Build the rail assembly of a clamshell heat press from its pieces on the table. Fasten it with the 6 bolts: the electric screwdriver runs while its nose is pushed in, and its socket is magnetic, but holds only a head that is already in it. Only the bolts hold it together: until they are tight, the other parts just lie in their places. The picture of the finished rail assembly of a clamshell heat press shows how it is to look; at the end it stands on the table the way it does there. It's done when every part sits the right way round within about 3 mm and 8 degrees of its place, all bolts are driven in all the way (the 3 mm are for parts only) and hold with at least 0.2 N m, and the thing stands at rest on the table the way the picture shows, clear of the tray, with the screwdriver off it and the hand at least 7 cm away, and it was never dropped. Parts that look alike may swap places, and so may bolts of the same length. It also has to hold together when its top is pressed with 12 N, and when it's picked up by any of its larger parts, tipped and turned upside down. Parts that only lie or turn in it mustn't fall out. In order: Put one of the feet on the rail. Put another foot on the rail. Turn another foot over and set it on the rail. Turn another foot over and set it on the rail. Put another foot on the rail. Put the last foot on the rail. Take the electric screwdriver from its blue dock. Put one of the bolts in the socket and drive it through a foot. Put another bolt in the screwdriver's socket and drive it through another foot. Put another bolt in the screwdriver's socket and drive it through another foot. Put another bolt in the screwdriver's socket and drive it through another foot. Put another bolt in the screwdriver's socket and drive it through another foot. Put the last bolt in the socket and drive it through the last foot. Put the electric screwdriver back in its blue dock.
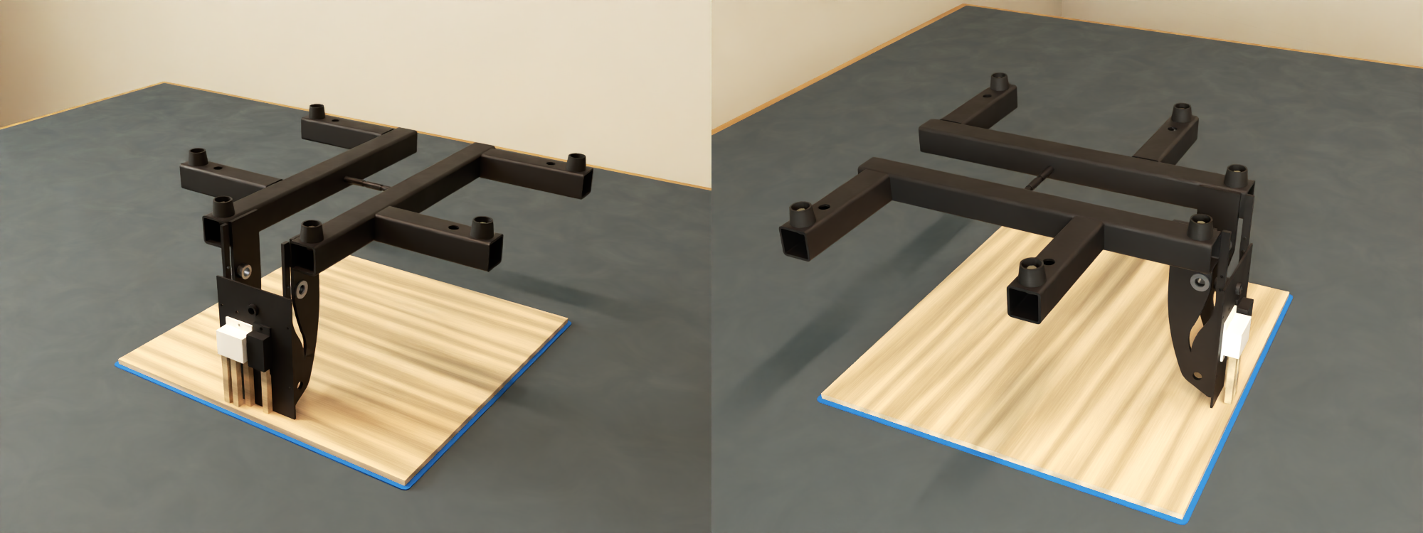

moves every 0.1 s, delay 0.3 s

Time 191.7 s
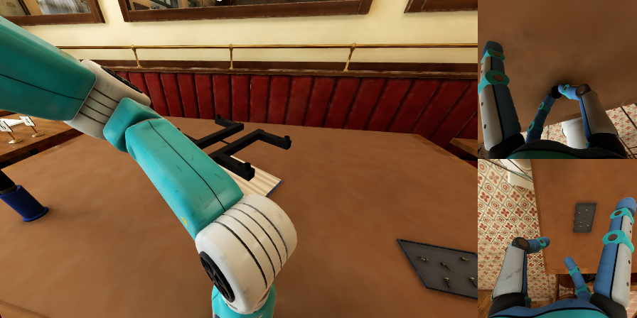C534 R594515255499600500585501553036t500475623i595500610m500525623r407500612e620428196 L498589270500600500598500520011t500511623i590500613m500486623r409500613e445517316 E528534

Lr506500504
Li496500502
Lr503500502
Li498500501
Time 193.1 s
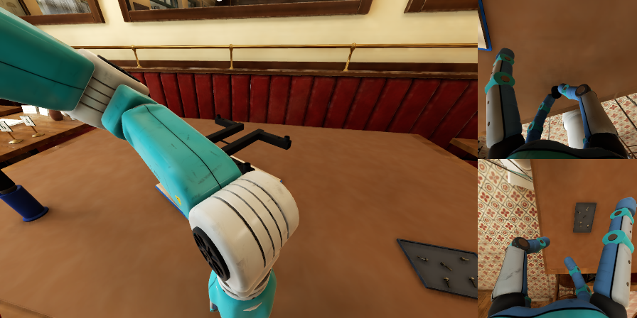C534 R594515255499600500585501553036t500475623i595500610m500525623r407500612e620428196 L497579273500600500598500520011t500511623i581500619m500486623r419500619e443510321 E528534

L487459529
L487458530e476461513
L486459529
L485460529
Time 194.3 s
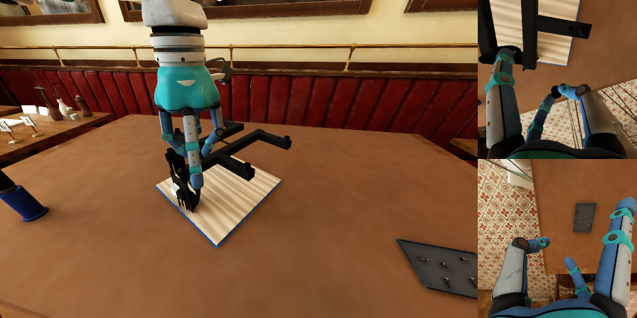C534 R594515255499600500585501553036t500475623i595500610m500525623r407500612e620428196 L476533313500600500598500520011t500511623i581500619m500486623r419500619e405470328 E528534

L493514510
L497511504
L499506501
Lm500510495
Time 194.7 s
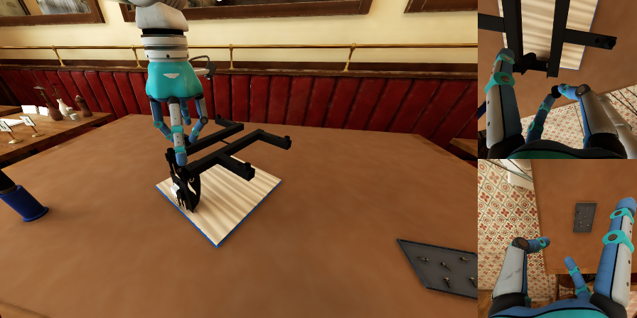C534 R594515255499600500585501553036t500475623i595500610m500525623r407500612e620428196 L470536322500600500598500520011t500511623i581500619m500486624r419500619e399470326 E528534

hold
hold
hold
hold
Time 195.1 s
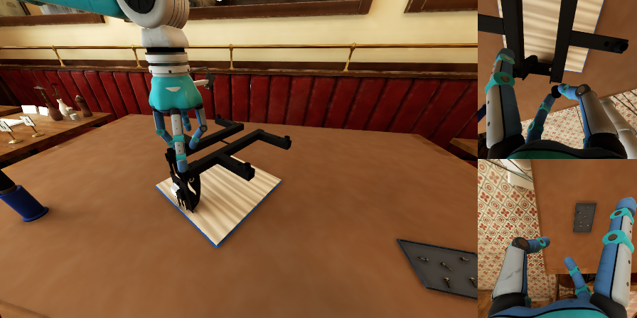C534 R594515255499600500585501553036t500475623i595500610m500525623r407500612e620428196 L470539323500600500598500520011t500511623i581500619m500486624r419500619e399471326 E528534

hold
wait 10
L500499499
L500504499
L500510499
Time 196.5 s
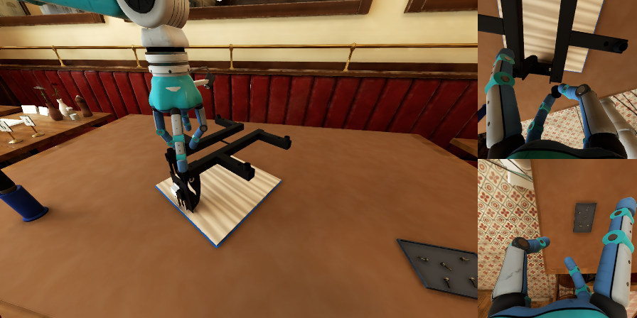C534 R594515255499600500585501553036t500475623i595500610m500525623r407500612e620428196 L470539323500600500598500520011t500511623i581500619m500487624r419500619e399471326 E528534

L500515499
L499518499e503508501
Re500500500 L499516499
L500511499
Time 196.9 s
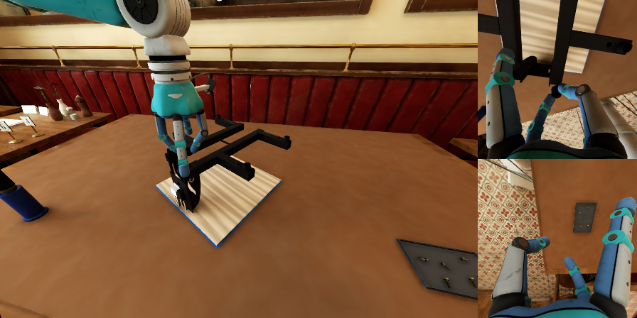C534 R594515255499600500585501553036t500475623i595500610m500525623r407500612e620428196 L470543322500600500598500520011t500511623i581500619m500487624r419500619e399474326 E528534

L500506500
L499504500
hold
Lt500496498m500508496
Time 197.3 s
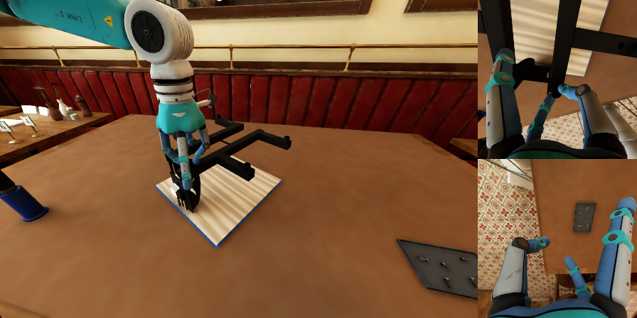C534 R594515255499600500585501553036t500475623i595500610m500525623r407500612e620428196 L470549322500600500598500520011t500511623i581500619m500487624r419500619e400476326 E528534

Lt500499499m500503499
Lt500501500m500499500
L500499499t500502500m500498500
Lt500503500m500496500
Lt500504500m500495500
Lt500511500i507500496m500489500r493500495
